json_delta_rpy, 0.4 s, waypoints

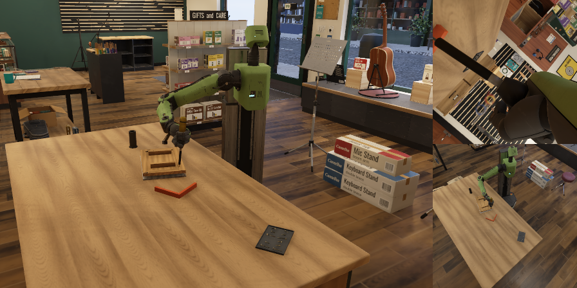R 590 -482 200, 93 -36 7, 37 92 -11, 0, tips 35 63 103, 20 37 68, 5 36 68, -9 33 62. Base. Camera 2126 -595 750, -92 17 -34, 18 98 1

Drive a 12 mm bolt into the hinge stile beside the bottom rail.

{"arm": {"position": {"x": -19.4, "y": 9.8, "z": -24.3}, "rotation": {"roll": 5.7, "pitch": 5.7, "yaw": 6.7}, "thumb": {"thumb_x": -0.8, "thumb_y": 1.9, "thumb_z": -1.1}, "index": {"index_x": 1.3, "index_y": 9.8, "index_z": -11.8}, "middle": {"middle_x": 0.0, "middle_y": 8.0, "middle_z": -9.0}, "ring": {"ring_x": -0.7, "ring_y": 8.8, "ring_z": -7.0}}}
